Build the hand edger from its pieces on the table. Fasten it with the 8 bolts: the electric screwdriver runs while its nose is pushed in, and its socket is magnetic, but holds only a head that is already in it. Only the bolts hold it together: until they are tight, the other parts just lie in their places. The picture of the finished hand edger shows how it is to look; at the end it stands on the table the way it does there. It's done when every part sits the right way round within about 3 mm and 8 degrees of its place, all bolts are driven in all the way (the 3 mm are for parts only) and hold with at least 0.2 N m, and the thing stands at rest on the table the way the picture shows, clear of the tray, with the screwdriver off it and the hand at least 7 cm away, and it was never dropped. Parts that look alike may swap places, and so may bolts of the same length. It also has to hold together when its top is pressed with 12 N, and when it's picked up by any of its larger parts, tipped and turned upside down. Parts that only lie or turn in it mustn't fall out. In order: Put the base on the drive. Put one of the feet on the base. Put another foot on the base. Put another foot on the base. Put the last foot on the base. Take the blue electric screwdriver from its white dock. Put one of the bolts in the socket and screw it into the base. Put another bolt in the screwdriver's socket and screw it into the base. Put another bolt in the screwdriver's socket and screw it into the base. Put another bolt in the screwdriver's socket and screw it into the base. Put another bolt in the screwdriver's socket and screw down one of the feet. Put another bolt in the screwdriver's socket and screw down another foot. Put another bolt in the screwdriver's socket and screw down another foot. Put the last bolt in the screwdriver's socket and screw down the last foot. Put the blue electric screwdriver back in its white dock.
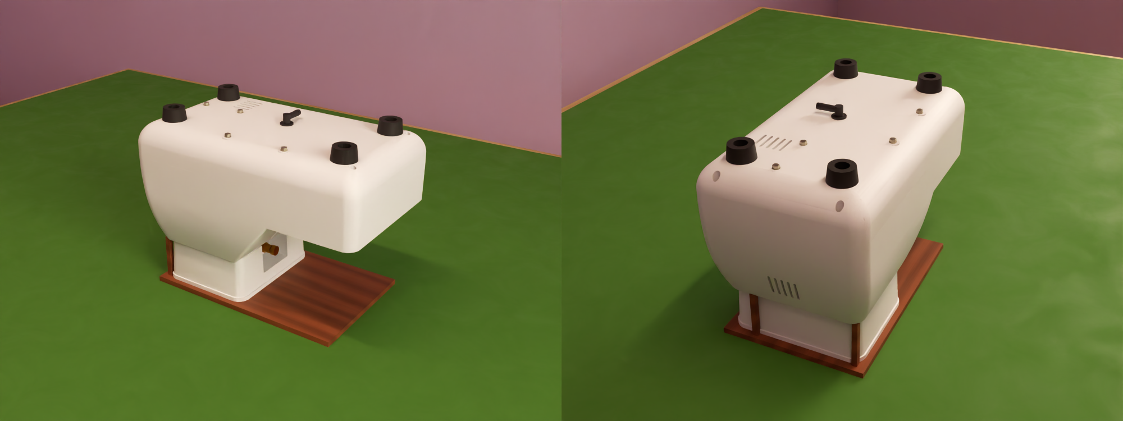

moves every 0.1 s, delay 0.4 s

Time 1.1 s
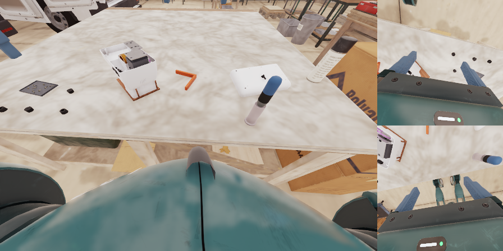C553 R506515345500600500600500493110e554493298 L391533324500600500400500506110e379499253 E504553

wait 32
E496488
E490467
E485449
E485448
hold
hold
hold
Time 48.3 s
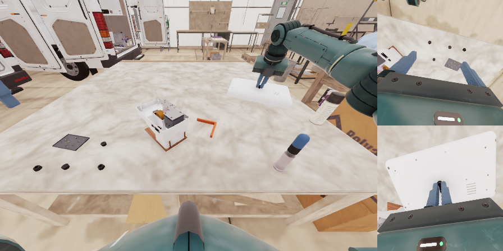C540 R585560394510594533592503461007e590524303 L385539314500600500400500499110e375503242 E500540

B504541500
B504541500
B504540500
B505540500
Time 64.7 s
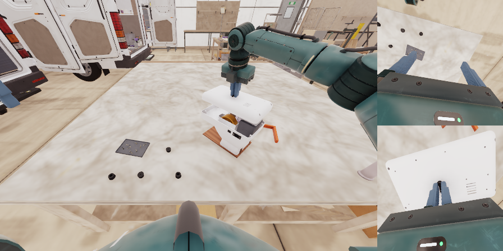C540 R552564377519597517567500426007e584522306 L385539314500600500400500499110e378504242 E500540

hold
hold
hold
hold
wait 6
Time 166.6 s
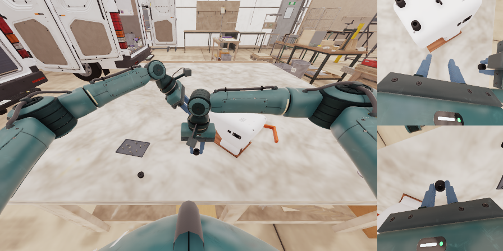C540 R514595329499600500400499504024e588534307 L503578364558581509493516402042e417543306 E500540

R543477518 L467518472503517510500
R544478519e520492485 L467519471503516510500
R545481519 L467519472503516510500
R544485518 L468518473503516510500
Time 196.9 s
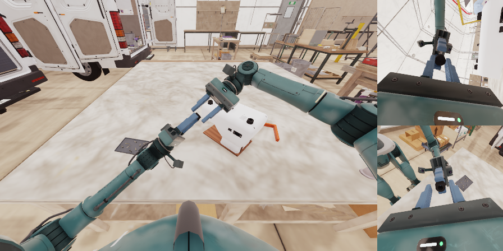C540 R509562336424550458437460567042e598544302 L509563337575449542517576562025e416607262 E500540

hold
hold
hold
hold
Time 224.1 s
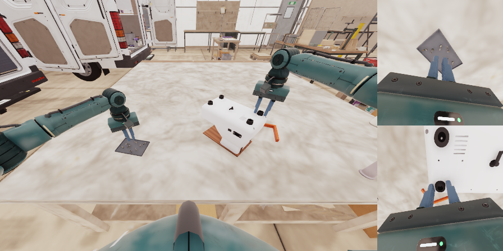C540 R581580366499600500417499555038e607530295 L433610355500600500412500453010e395556291 E500540

hold
R500498500
R500494500
R500489500500502500524
R501483500500505499500
R503480499501509499500
R505481498501514498500
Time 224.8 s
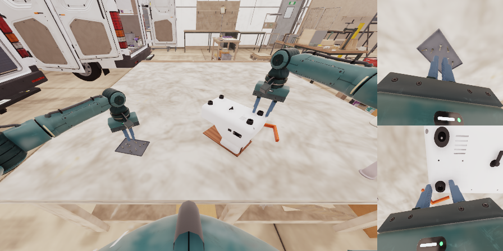C540 R581580366499600500417499555042e607529295 L433610355500600500412500453010e395556291 E500540

R508485497501518498500
R509487496501519498500
R511489495501519498500
R514490495501519497500e505492493
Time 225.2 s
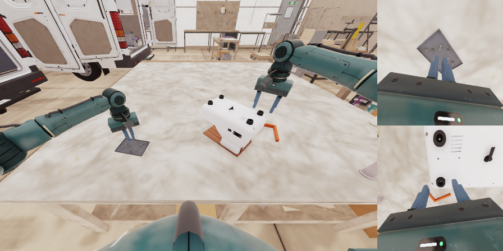C540 R582572365500600501423500563065e607526295 L433610355500600500412500453010e395556291 E500540

R516491495502519497500
R516492495502519498500
R516494494502519498500
R517496494502519498500
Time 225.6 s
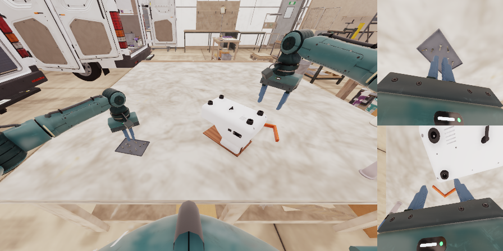C540 R586567364504600502443501582066e609524293 L433610355500600500412500453010e395556291 E500540

R516497494502518498500
R517496493502519498500
R516497493502519497500
R516498493503519497500
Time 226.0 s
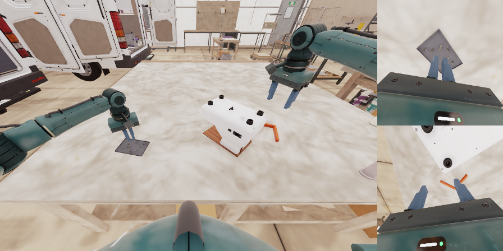C540 R593564361508600503469499595066e612523289 L433610355500600500412500453010e395556291 E500540

R516499494503519498500e507497492
R517499494503518498500
R517499494503518498500 L500500500
R517500493503519498500
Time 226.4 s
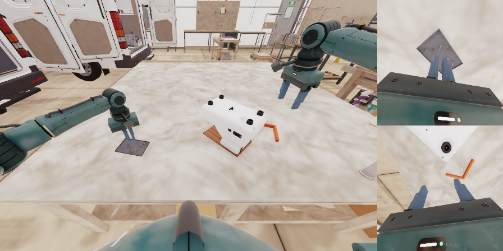C540 R600563359513599504496497600066e615523286 L433610355500600500412500453010e395556291 E500540

R518499493503519498500
R517499494503518498500
R517500494503518498500
R517501493503519497500
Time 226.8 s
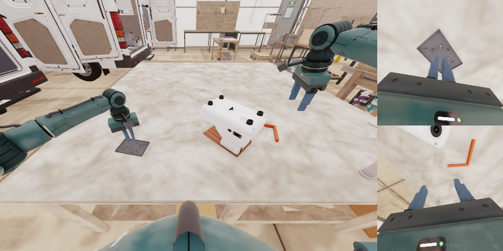C540 R607563356517599504524492597066e619523282 L433611355500600500412500453010e395556291 E500540

R517501493504519497500
R517501493504519498500
R517501493504518498500e505499492
R517501493504518497500
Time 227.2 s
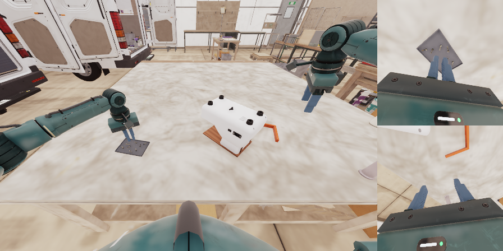C540 R615563353521598504549486586066e621524280 L433611355500600500412500453010e395556291 E500540

R516501494504518497500
R517502493504519498500
R518502493505519498500
R517502494505518497500
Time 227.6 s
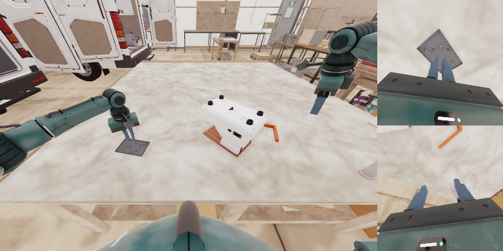C540 R622563351525597503570479568066e623524276 L433610355500600500412500453010e395556291 E500540

R517502494505518497500
R517502493505518497500
R518502493505518497500
R518503493505518497500
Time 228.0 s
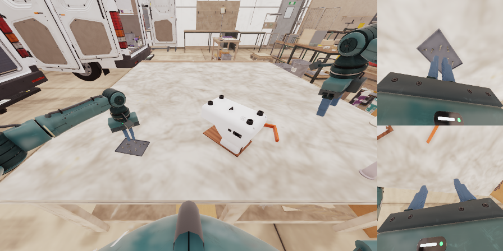C540 R630564348530595502587472542066e625525274 L433610355500600500412500453010e395556291 E500540

R518503493506518497500
R518502493506518497500e504500493
R517502493506518497500
R516503493506518497500
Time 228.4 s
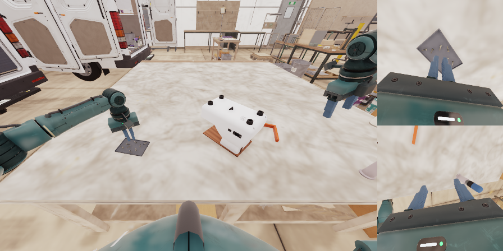C540 R637564345534594501593467518066e627527271 L433610355500600500412500453010e395556291 E500540

R516504493506518497500
R517504493506518497500
R517504493506518497500
R518504493506518496500
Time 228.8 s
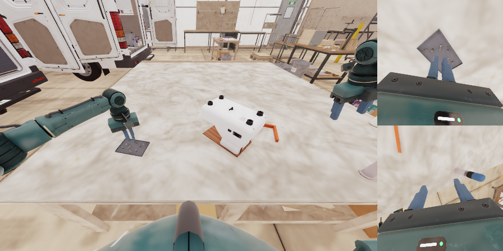C540 R644566342538593499592462490066e629528268 L433611355500600500412500453010e395556291 E500540

R518505493506518496500
R517505493507518496500
R516505493507517496500
R517504493507517496500
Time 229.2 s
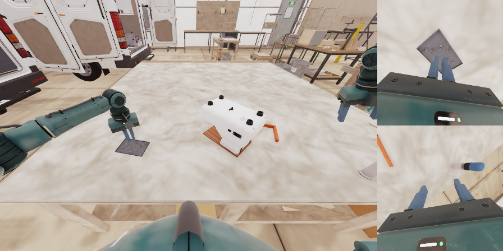C540 R652568339541591497584461462066e630529266 L433611355500600500412500453010e395556291 E500540

R518504494507517496500
R517504494507517496500
R516505493507517496500e501499497
R517506493507517496500
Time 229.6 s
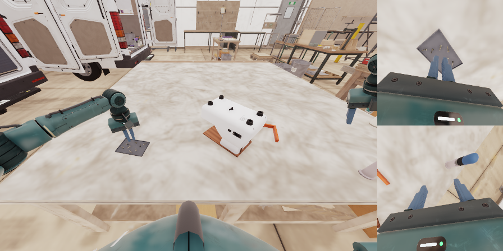C540 R659570336545589494568461438066e631531265 L433611355500600500412500453010e395556291 E500540

R517506493508517496500
R516506493507517495500
R516506494507517495500
R515507495508517495500
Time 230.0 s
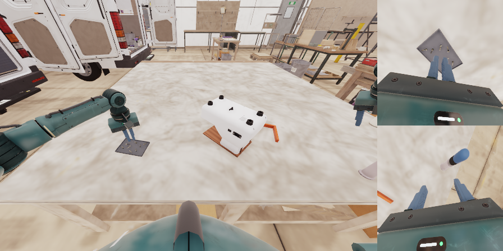C540 R667571334549587491548465419066e631531264 L433611355500600500412500453010e395556291 E500540

R515508494508517495500
R515508493508516495500
R515508493508516495500
R515509493508517494500
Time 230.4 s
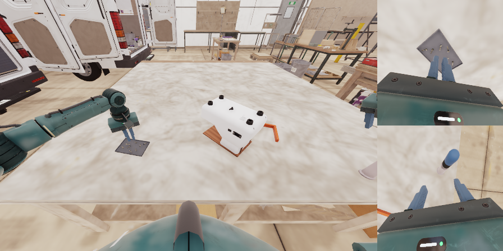C540 R674574331552585488523473407066e632533263 L433610355500600500412500453010e395556291 E500540

R514511494508516494500
R514512494508516494500
R514512494508515495500
R512512496507512496500
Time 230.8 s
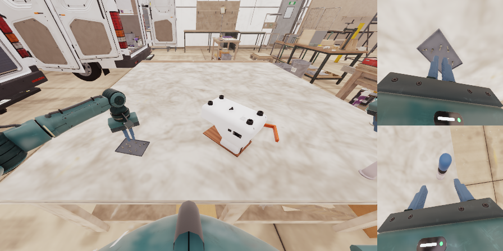C540 R681578328555582484494485401066e632534263 L433610355500600500412500453010e395556291 E500540

R510512496505508497500
R508510497502504498500
R505506498501502499500
hold
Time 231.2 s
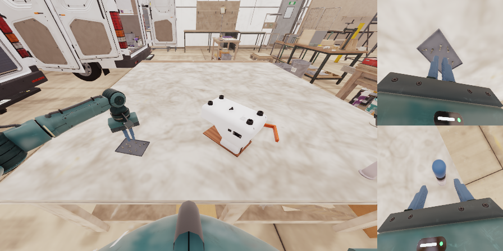C540 R686583325557580481474496404066e632537264 L433610355500600500412500453010e395556291 E500540

R500501500
hold
hold
hold
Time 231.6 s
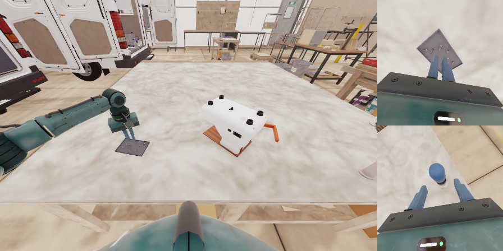C540 R689586324558579481468501405066e632537264 L433610355500600500412500453010e395556291 E500540

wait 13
R505506498
R510513496
R512517495499500500500
R512516495
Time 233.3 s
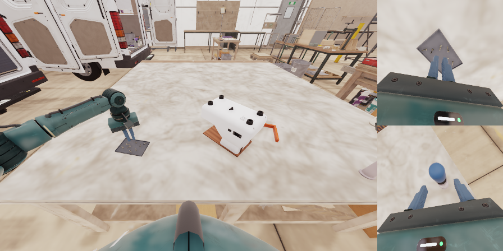C540 R689586324558579481468501405066e632538264 L433610355500600500412500453010e395556291 E500540

R511514496
R510513496
R508512497
R507511498e498500504
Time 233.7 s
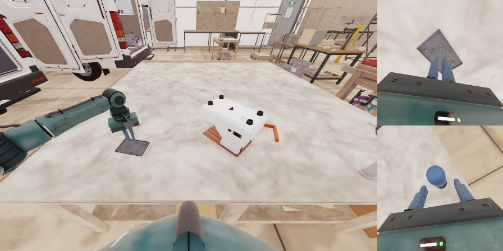C540 R694592323558579480468500405066e631540265 L433610355500600500412500453010e395556291 E500540

R505507499
hold
hold
R500499500500500500460
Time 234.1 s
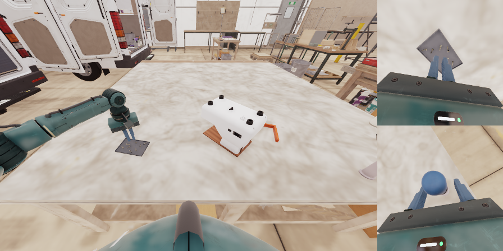C540 R698598321558579480468500405066e631542266 L433611355500600500412500453010e395556291 E500540

R500500500500500500460
R500500500500500500460
R500500500500500500460
R500500500500500500460
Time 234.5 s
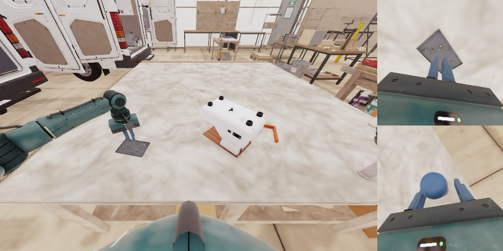C540 R698600321558579480468500405061e631542267 L433612355500600500412500453010e395557291 E500540

R500500499500500500490
R500500500500500500490
R500500500500500500490
hold
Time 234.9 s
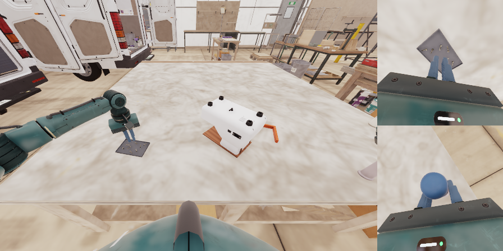C540 R698600321558579480468500405036e631542267 L433612355500600500412500453010e395557291 E500540

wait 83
L500503500
L500510500
L501516500
L501519500
L500520500
L499519500
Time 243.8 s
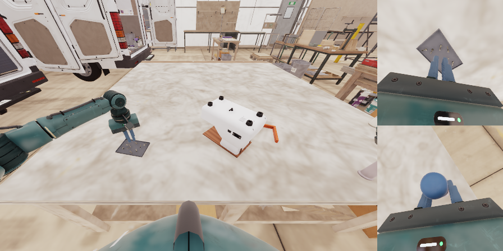C540 R698600321558579480468500405036e631542267 L433614355500600500412500452010e395557291 E500540

L499519500
L500519500
L500517499
L500512500
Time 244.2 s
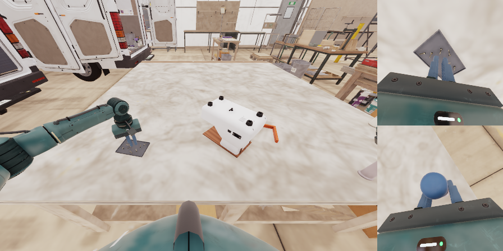C540 R698600321558579480468500405036e631542267 L433622355500600499412500452010e396561291 E500540

L500507500
L501505500
hold
hold
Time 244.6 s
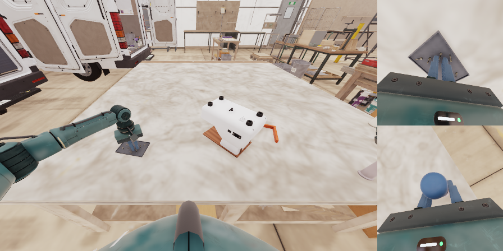C540 R698600321558579480468500405036e631542267 L433629355500600500412500453010e397564290 E500540

L501502500500500500490
hold
hold
hold
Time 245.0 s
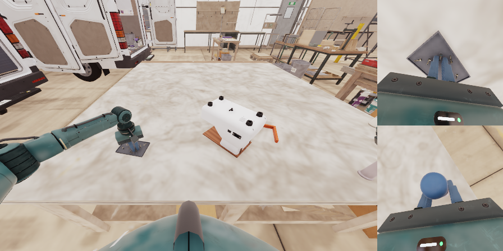C540 R698600321558579480468500405036e631542267 L433630355500600500412500453009e397564291 E500540

hold
hold
hold
hold
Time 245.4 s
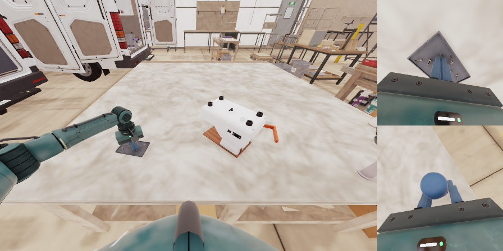C540 R698600321558579480468500405036e631542267 L433629355500600500412500453002e397564291 E500540

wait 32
R500499499 L499501500
R500496499 L500499500
R500490499 L500494500499500499500
R501477499 L502485499498498497500
R501463501 L506477498496496494500
R500453501 L513473499494494490500
R498448501 L519473500492492488500
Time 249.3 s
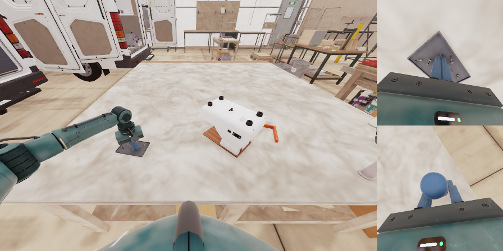C540 R698599321558579480468500405036e631542266 L433629355500600499412500453002e397564290 E500540

R495448502501498501500 L525476501491491486500e510494510
R489452504502496502500 L530480501490491486500
R477457507502493502500 L533482503490491485500
R466464510503490503500 L535485503490490486500
